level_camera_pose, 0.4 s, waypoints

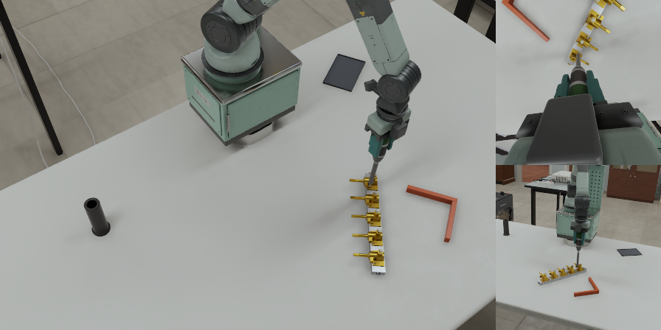R 322 1084 898, 0 100 0, -82 0 -57, 32. Camera 1276, 0 79 61, 100 0 0
R581771474500600500418500443032

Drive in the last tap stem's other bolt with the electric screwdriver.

R580773474500600500418500443022
